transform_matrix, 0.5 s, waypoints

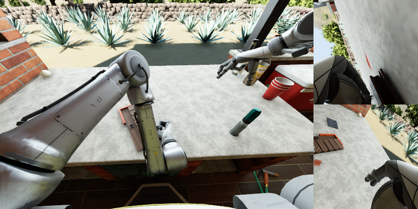R 539 -379 281, 0 0 -100, 64 77 0, 104, tips 9 -10 133, 26 112 135, 7 112 136, -11 43 71. L 454 -9 37, 60 71 -38, -75 66 5, 0, tips 19 -45 122, 20 -56 123, 7 -47 76, -11 -44 67. Base. Camera 135 -7 549, 69 -3 -72, -4 -100 0
right matrix: -0.766 0.643 -0.003 0.539 0.643 0.766 0.000 -0.379 0.002 -0.001 -1.000 0.281; gripper: 0.104; thumb: 0.009 -0.010 0.133; index: 0.026 0.112 0.135; middle: 0.007 0.112 0.136; ring: -0.011 0.043 0.071
left matrix: -0.284 -0.750 0.597 0.454 -0.254 0.659 0.708 -0.009 -0.925 0.049 -0.378 0.037; gripper: 0.000; thumb: 0.019 -0.045 0.122; index: 0.020 -0.056 0.123; middle: 0.007 -0.047 0.076; ring: -0.011 -0.044 0.067
base: 0.000 0.000 0.000

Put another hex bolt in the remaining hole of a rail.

right matrix: -0.765 0.643 -0.003 0.539 0.643 0.765 -0.001 -0.379 0.002 -0.002 -1.000 0.281; gripper: 0.103; thumb: 0.009 -0.010 0.134; ring: -0.011 0.043 0.070
left matrix: -0.284 -0.750 0.597 0.453 -0.254 0.659 0.708 -0.009 -0.925 0.049 -0.378 0.034; thumb: 0.018 -0.041 0.122; index: 0.019 -0.061 0.124; middle: 0.007 -0.047 0.079; ring: -0.011 -0.044 0.070
